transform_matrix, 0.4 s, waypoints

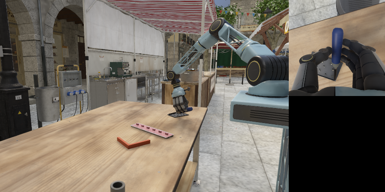R 570 -382 832, -37 6 -93, 18 98 0, 25, tips 0 -26 175, 30 23 178, 0 23 178, -30 23 178. Base. Camera 82 1012 1177, 51 -84 -16, -86 -52 0
matrix: -0.911 0.175 -0.373 0.570 0.164 0.984 0.063 -0.382 0.378 -0.004 -0.926 0.832; gripper: 0.025; thumb: 0.000 -0.026 0.175; index: 0.030 0.023 0.178; middle: 0.000 0.023 0.178; ring: -0.030 0.023 0.178
base: 0.000 0.000 0.000

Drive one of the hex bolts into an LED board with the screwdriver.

matrix: -0.911 0.174 -0.374 0.576 0.161 0.985 0.064 -0.382 0.380 -0.003 -0.925 0.830; gripper: 0.010; thumb: 0.000 -0.001 0.165; index: 0.030 0.011 0.174; middle: 0.000 0.008 0.173; ring: -0.030 0.008 0.173
